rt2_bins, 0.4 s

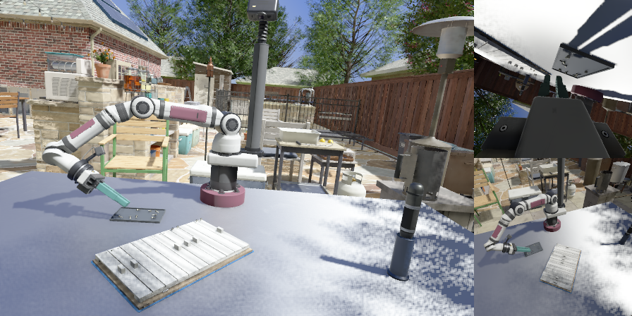R 245 -277 57, 4 85 -53, -96 -12 -26, 11. Camera 1064 57 396, -98 -1 -21, -3 100 7

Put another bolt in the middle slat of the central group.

0 122 115 118 134 166 89 220
